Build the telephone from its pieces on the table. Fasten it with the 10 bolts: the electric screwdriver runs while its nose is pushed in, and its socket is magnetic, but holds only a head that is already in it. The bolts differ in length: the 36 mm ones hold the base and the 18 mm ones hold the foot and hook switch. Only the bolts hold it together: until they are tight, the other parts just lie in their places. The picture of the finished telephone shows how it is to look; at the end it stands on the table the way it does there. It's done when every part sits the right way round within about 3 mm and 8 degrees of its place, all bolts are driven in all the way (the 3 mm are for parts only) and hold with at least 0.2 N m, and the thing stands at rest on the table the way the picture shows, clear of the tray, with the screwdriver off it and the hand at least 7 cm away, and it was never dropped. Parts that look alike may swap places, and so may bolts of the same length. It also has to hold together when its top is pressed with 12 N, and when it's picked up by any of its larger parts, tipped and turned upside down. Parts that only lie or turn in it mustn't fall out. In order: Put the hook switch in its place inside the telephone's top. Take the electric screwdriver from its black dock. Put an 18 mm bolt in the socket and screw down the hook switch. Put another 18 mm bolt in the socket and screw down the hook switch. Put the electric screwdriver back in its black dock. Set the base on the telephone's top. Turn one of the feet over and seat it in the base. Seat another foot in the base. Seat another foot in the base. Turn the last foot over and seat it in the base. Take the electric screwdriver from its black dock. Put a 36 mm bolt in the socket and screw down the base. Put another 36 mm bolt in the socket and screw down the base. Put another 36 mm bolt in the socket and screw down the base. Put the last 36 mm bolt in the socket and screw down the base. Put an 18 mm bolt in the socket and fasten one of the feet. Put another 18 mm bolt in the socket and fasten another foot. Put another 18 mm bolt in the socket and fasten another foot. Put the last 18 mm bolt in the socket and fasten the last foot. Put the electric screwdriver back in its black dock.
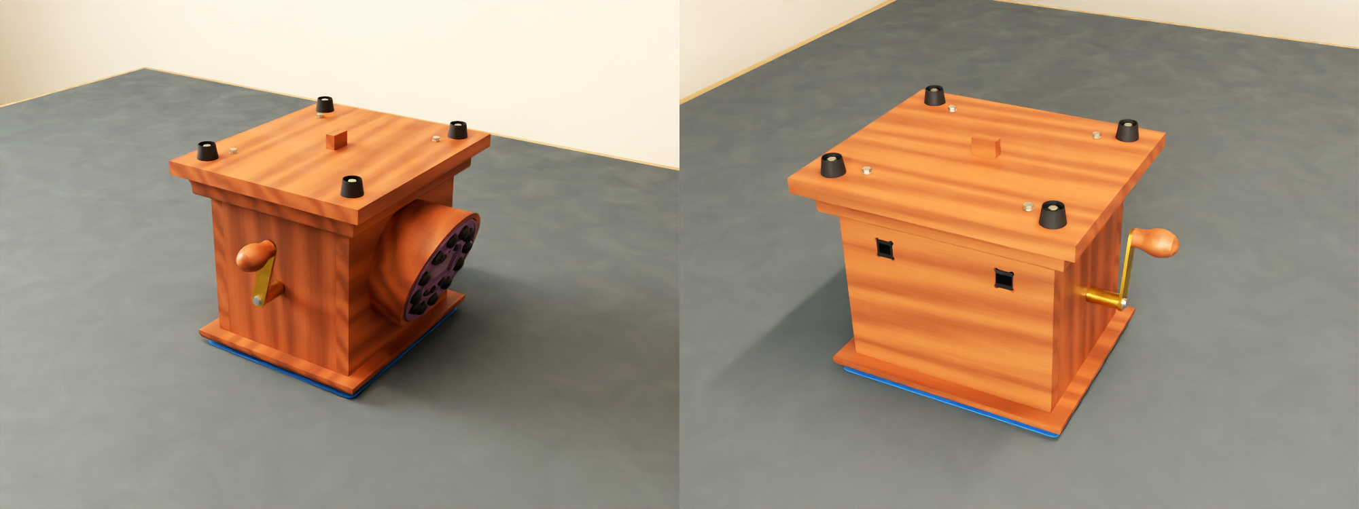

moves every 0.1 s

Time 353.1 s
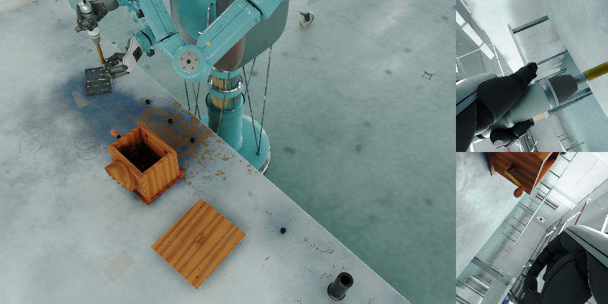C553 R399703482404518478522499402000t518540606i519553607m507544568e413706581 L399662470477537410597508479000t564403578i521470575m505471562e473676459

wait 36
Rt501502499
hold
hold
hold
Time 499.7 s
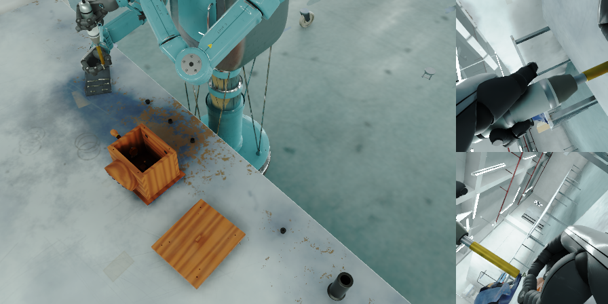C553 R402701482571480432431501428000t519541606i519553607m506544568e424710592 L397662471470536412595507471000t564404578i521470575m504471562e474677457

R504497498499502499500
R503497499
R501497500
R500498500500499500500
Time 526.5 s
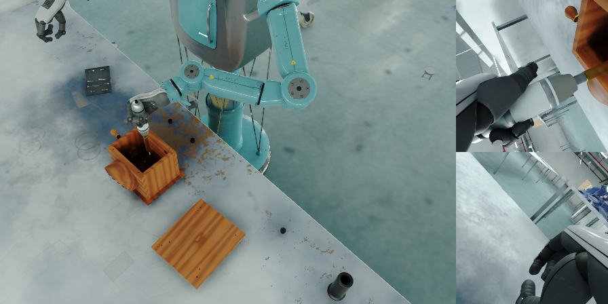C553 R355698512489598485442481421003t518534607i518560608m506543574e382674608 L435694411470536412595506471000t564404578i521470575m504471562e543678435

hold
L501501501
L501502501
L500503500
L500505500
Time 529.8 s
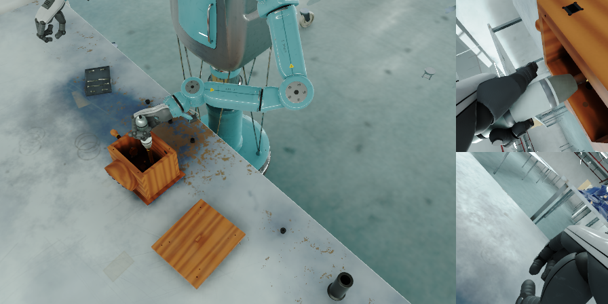C553 R355698512489598485442481421003t518534607i518560608m506543574e382674608 L435709411470536412595506471000t564404578i521470575m504471562e544684440

L501502501
L500501501
hold
hold
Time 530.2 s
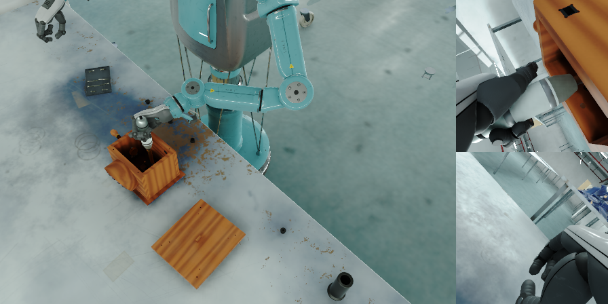C553 R355698512489598485442481421003t518534607i518560608m506543574e382674608 L435710412470536412595506471000t564404578i521470575m504471562e544685440

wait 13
L500500500
hold
L500502500
L501503500
L501504500
L500506500
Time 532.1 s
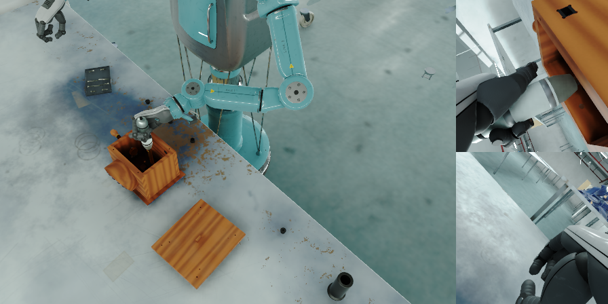C553 R355698512489598485442481421003t518534607i518560608m506543574e382674608 L435711411470536412595506471000t564404578i521470575m504471562e544685440

L500507500
L500507500
L501507501
hold
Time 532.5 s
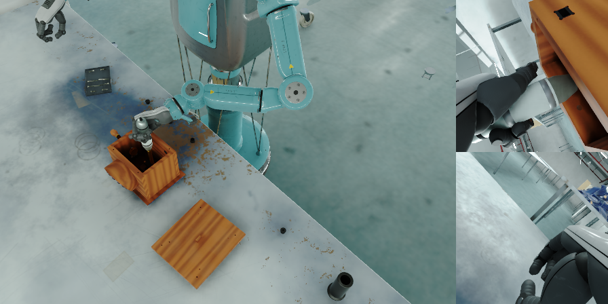C553 R355698512489598485442481421003t518534607i518560608m506543574e382674608 L435712411470537412595507471000t564404578i520470574m504471561e544685441

hold
L500506500
hold
hold
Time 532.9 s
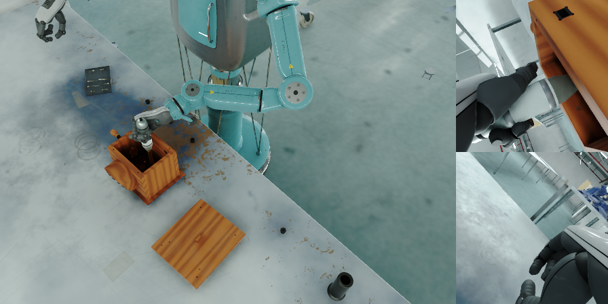C553 R355698512489598485442481421003t518534607i518560608m506543574e382674608 L435712411470537412595507471000t564404578i520470574m504471561e543685441

hold
L501506500
hold
hold
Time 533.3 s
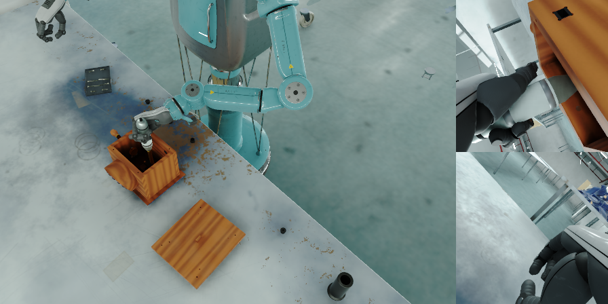C553 R355698512489598485442481421003t518534607i518560608m506543574e382674608 L435712411470537412595506471000t564404578i520470574m504471561e543685441

hold
hold
hold
L501506501
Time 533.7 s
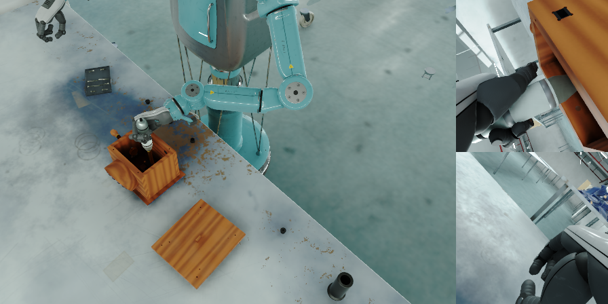C553 R355698512489598485442481421003t518534607i518560608m506543574e382674608 L435712411470537412595506471000t564404578i520470574m504471561e543685441

hold
hold
hold
hold
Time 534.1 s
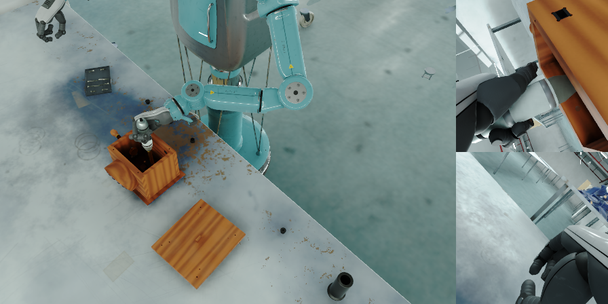C553 R355698512489598485442481421003t518534607i518560608m506543574e382674608 L435712411470537412595507471000t564404578i520470574m504471561e544686441

hold
L500506500
hold
hold
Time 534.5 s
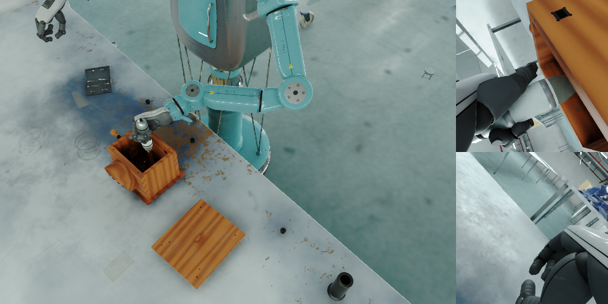C553 R355698512489598485442481421003t518534607i518560608m506543574e382674608 L435712411470537412595507471000t564404578i520470574m504471561e543686441

hold
hold
L501506500
hold
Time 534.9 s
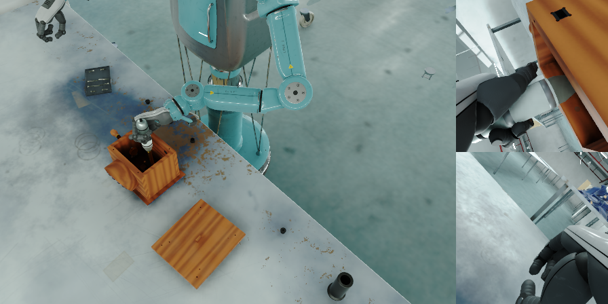C553 R355698512489598485442481421003t518534607i518560608m506543574e382674608 L435713411470537412595506471000t564404578i520470574m504471561e543686441

hold
hold
hold
hold
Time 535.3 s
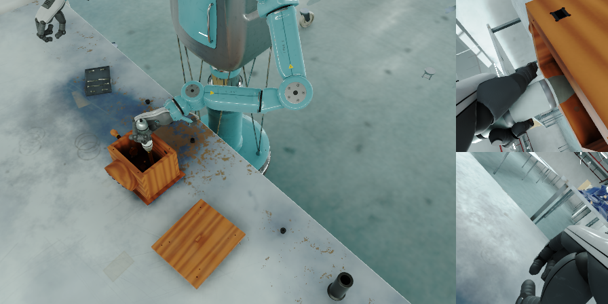C553 R355698512489598485442481421003t518534607i518560608m506543574e382674608 L435713411470537412595506471000t564404578i520470574m504471561e543686441

L501506501
hold
hold
hold
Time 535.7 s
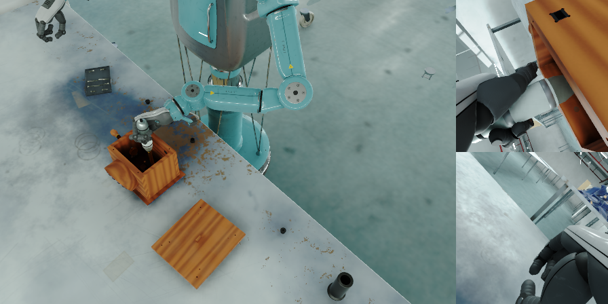C553 R355698512489598485442481421003t518534607i518560608m506543574e382674608 L435713411470537412595506471000t564404578i520470574m504471561e543686441

hold
L501506500
hold
hold
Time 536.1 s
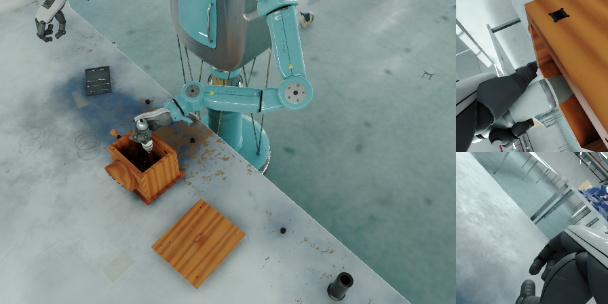C553 R355698512489598485442481421003t518534607i518560608m506543574e382674608 L435713411470537412595507471000t564404578i520470574m504471561e544686441

hold
hold
hold
hold
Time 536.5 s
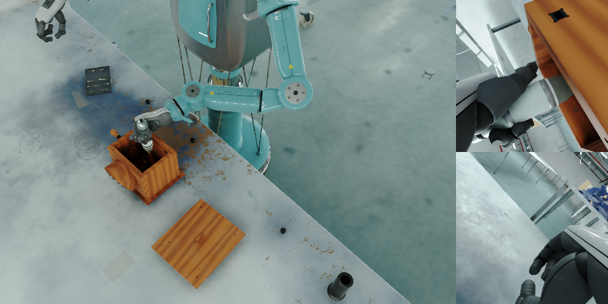C553 R355698512489598485442481421003t518534607i518560608m506543574e382674608 L435713411470537412595507471000t564404578i520470574m504471561e544686441

L500506501
hold
L501506500
L501506500
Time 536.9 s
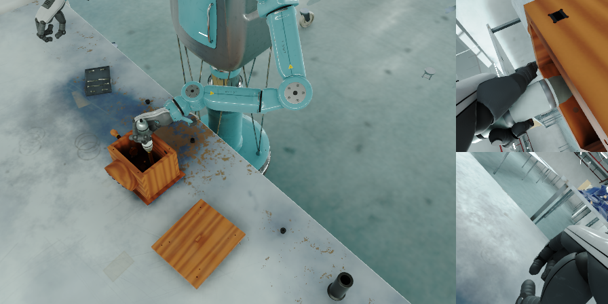C553 R355698512489598485442481421003t518534607i518560608m506543574e382674608 L435713411470537412595506471000t564404578i520470574m504471561e543686441

hold
hold
hold
hold
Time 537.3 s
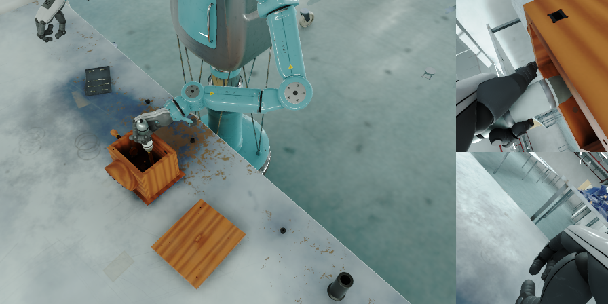C553 R355698512489598485442481421003t518534607i518560608m506543574e382674608 L435713411470537412595506471000t564404578i520470574m504471561e543686441

hold
hold
hold
hold
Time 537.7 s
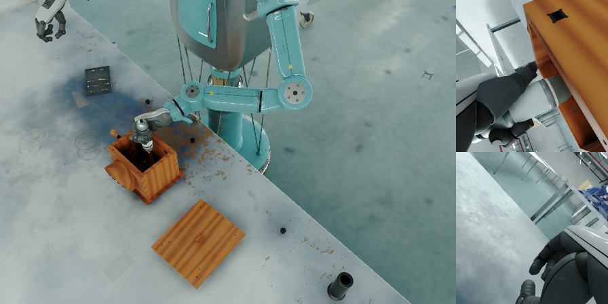C553 R355698512489598485442481421003t518534607i518560608m506543574e382674608 L435713411471537412595506471000t564404578i520471574m504471561e543686441

hold
hold
hold
hold
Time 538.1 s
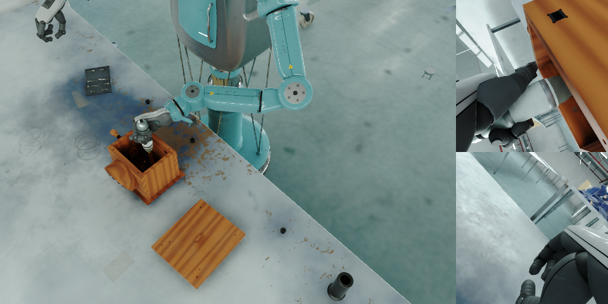C553 R355698512489598485442481421003t518534607i518560608m506543574e382674608 L435713411470537412595506471000t564404578i520471574m504471561e543686441

hold
hold
hold
hold
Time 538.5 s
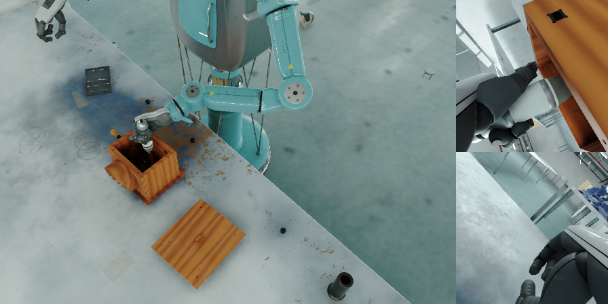C553 R355698512489598485442481421003t518534607i518560608m506543574e382674608 L435713411470537412595506471000t564404578i520471574m504471561e543686441

hold
hold
hold
hold
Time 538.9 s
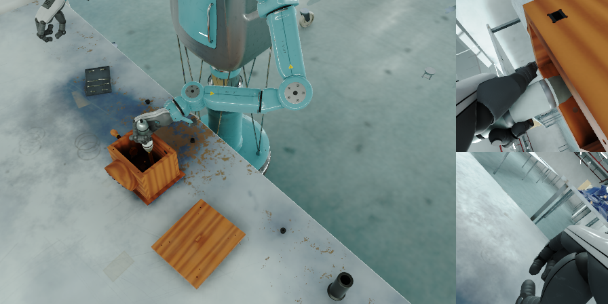C553 R355698512489598485442481421003t518534607i518560608m506543574e382674608 L435713411470537412595506471000t564404578i520471574m504471561e543686441

hold
hold
hold
hold
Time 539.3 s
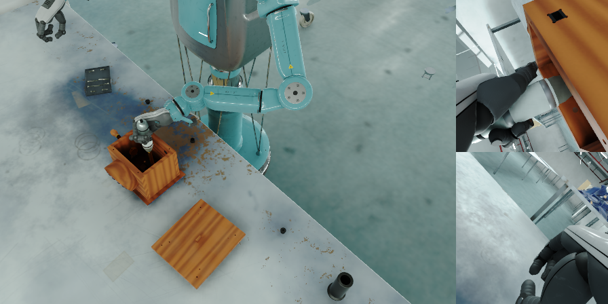C553 R355698512489598485442481421003t518534607i518560608m506543574e382674608 L435713411470537412595506471000t564404578i520471574m504471561e543686441

hold
hold
hold
hold
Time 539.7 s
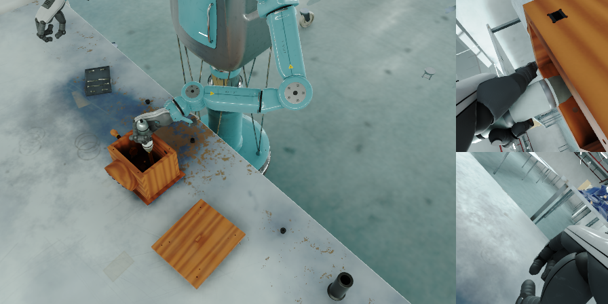C553 R355698512489598485442481421003t518534607i518560608m506543574e382674608 L435713411470537412595506471000t564404578i520471574m504471561e543686441

hold
hold
hold
hold
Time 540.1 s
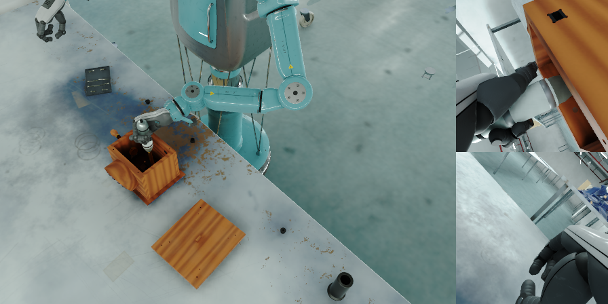C553 R355698512489598485442481421003t518534607i518560608m506543574e382674608 L435713411470537412595506471000t564404578i520470574m504471561e543686441

hold
hold
hold
hold
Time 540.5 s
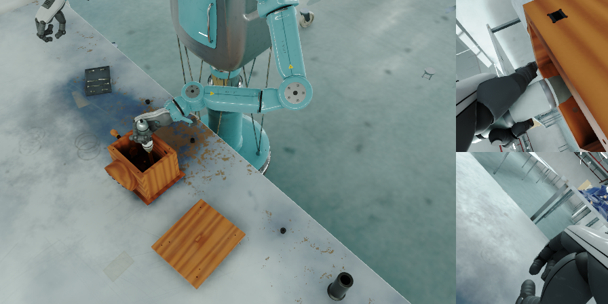C553 R355698512489598485442481421003t518534607i518560608m506543574e382674608 L435713411470537412595506471000t564404578i520470574m504471561e543686441

hold
hold
hold
hold
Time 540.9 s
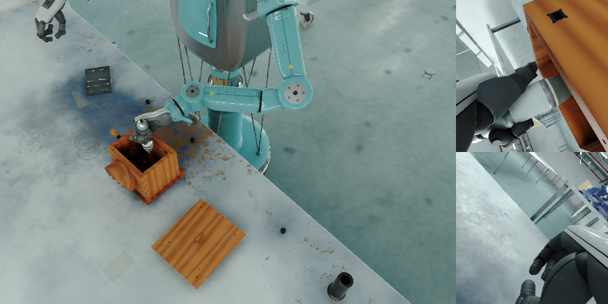C553 R355698512489598485442481421003t518534607i518560608m506543574e382674608 L435713411470537412595506471000t564404578i520470574m504471561e543686441

hold
hold
hold
hold
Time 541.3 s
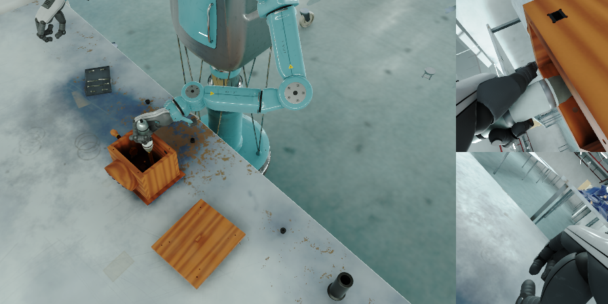C553 R355698512489598485442481421003t518534607i518560608m506543574e382674608 L435713411470537412595506471000t564404578i520470574m504471561e543686441

hold
hold
hold
hold
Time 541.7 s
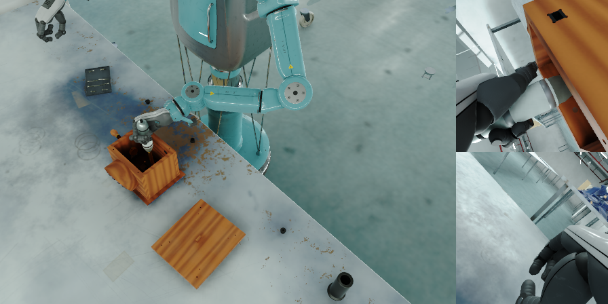C553 R355698512489598485442481421003t518534607i518560608m506543574e382674608 L435713411470537412595506471000t564404578i520470574m504471561e543686441

hold
hold
hold
hold
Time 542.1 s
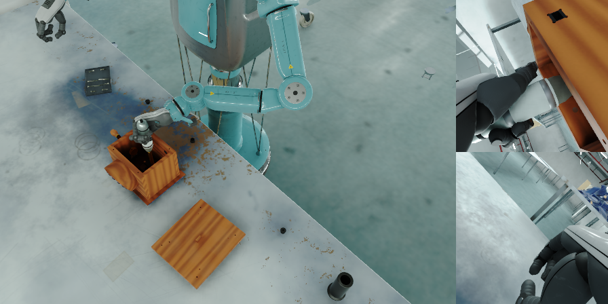C553 R355698512489598485442481421003t518534607i518560608m506543574e382674608 L435713411470537412595506471000t564404578i520470574m504471561e543686441

hold
hold
hold
hold
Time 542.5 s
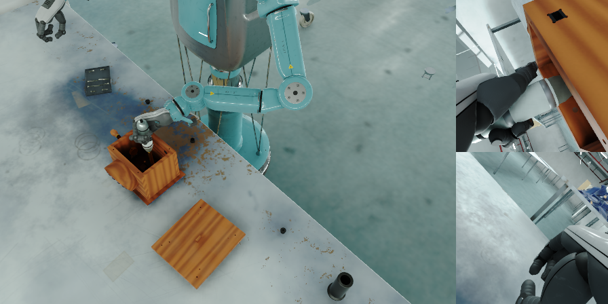C553 R355698512489598485442481421003t518534607i518560608m506543574e382674608 L435713411470537412595506471000t564404578i520470574m504471561e543686441

hold
hold
hold
hold
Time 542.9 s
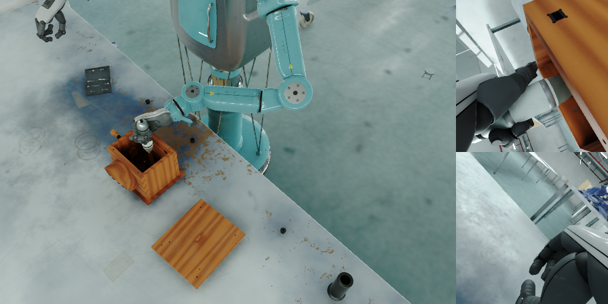C553 R355698512489598485442481421003t518534607i518560608m506543574e382674608 L435713411470537412595506471000t564404578i520470574m504471561e543686441

hold
hold
hold
hold
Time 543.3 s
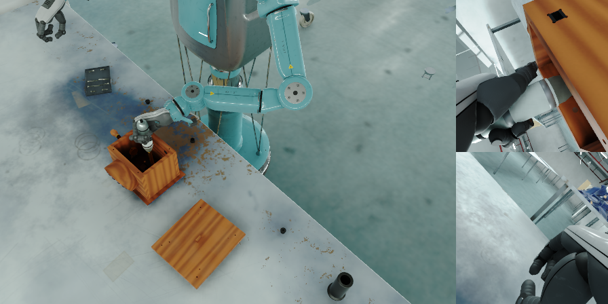C553 R355698512489598485442481421003t518534607i518560608m506543574e382674608 L435713411470537412595506471000t564404578i520470574m504471561e543686441

hold
hold
hold
hold
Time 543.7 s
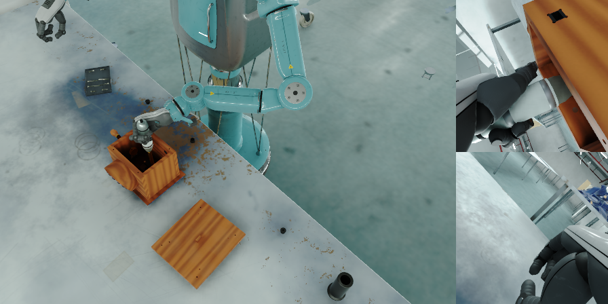C553 R355698512489598485442481421003t518534607i518560608m506543574e382674608 L435713411470537412595506471000t564404578i520470574m504471561e543686441

hold
hold
hold
hold
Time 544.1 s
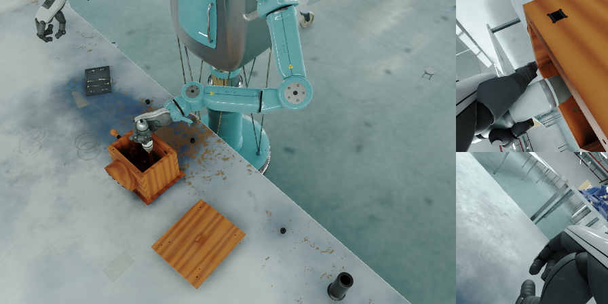C553 R355698512489598485442481421003t518534607i518560608m506543574e382674608 L435713411470537412595506471000t564404578i520470574m504471561e543686441

hold
hold
hold
hold
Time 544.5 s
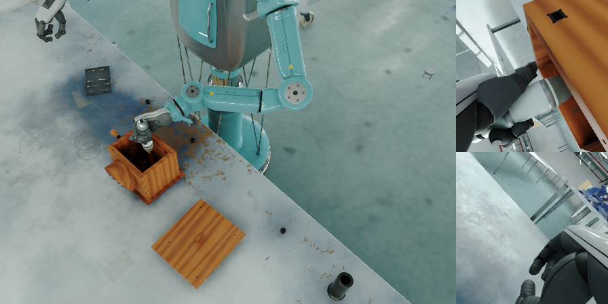C553 R355698512489598485442481421003t518534607i518560608m506543574e382674608 L435713411470537412595506471000t564404578i520470574m504471561e543686441

hold
L501504500
L501503500
L501500500
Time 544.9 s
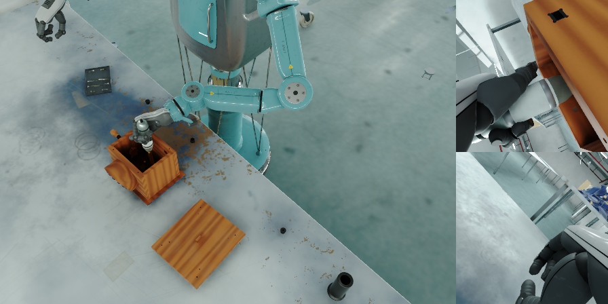C553 R355698512489598485442481421003t518534607i518560608m506543574e382674608 L435713411470537412595506471000t564404578i520470574m504471561e544686441

L501497501
L500492501
L500485501
L500471501
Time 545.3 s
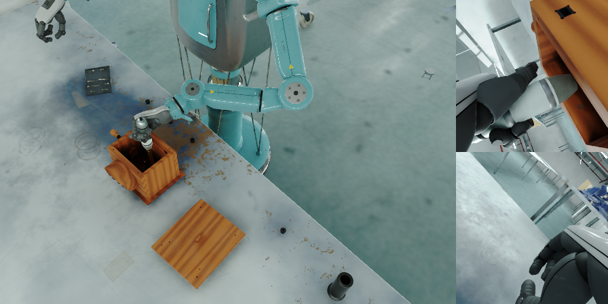C553 R355698511489598485442482421003t518534607i518560608m506543574e382674608 L435710411470536412595506471000t565404578i521470574m504471561e544685440

L501465501
L499460500
L498457500e496479485
L499456500
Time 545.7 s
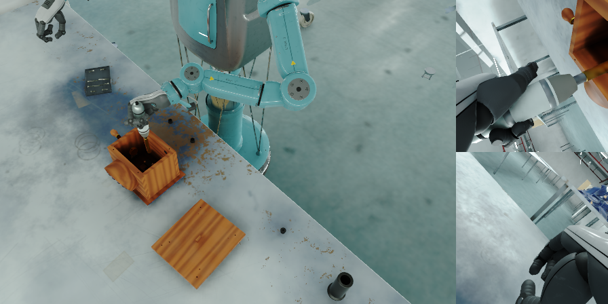C553 R355698512489598485442481421003t518534607i518560608m506543574e382674608 L435694412470536412595506471000t565404578i521470574m504471561e543678435

L500459501
L501469500
L501478500
L500487500
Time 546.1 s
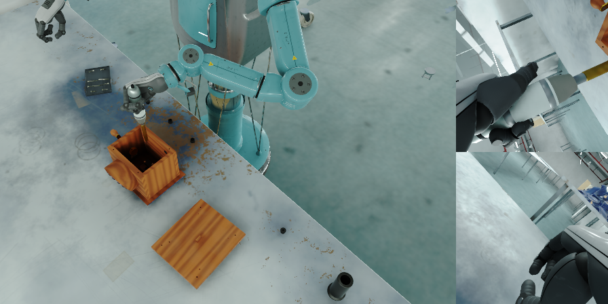C553 R355698512489598485442481421003t518534607i518560608m506543574e382673608 L435681412470536412595506471000t565404578i521470574m504471561e542672431

hold
L500499500
hold
hold
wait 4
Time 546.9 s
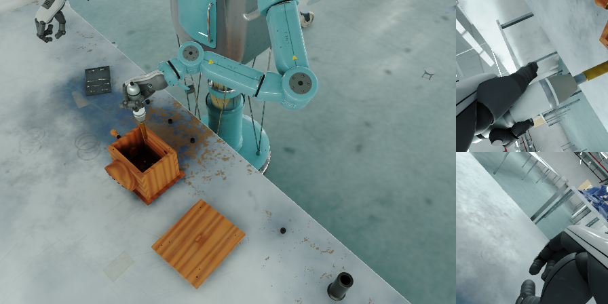C553 R355698512489598485442481421003t518534607i518560608m506543574e382673608 L435679412470536412595506471000t565404578i521470574m504471561e542671431

hold
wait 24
B500505500
B500515500
B500527500
